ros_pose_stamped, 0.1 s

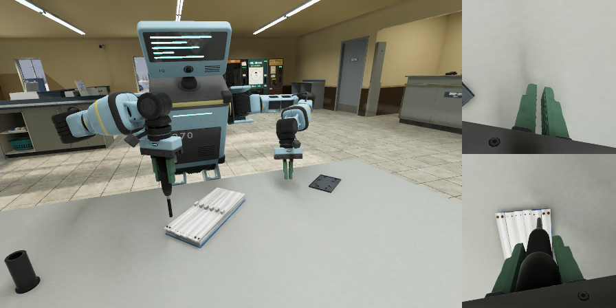R 539 -128 204, 2 -1 -100, -59 -81 0, 34. L 393 352 69, 30 -9 -95, -30 -95 -1, 8. Base. Camera 1173 -84 474, -92 23 -32, 25 97 -4
right_pose: {position: {x: 0.5393, y: -0.1283, z: 0.2036}, orientation: {x: 0.951, y: -0.308, z: 0.009, w: 0.002}}
right_gripper: {position: 0.0340}
left_pose: {position: {x: 0.3935, y: 0.3523, z: 0.0692}, orientation: {x: 0.976, y: -0.152, z: 0.155, w: 0.021}}
left_gripper: {position: 0.0081}
base: {forward: 0.0000, left: 0.0000, turn_left: 0.000}

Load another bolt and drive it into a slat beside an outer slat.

right_pose: {position: {x: 0.5394, y: -0.1282, z: 0.2044}, orientation: {x: 0.951, y: -0.308, z: 0.009, w: 0.002}}
right_gripper: {position: 0.0002}
left_pose: {position: {x: 0.3923, y: 0.3806, z: 0.0674}, orientation: {x: 0.988, y: -0.075, z: 0.138, w: 0.006}}
left_gripper: {position: 0.0091}
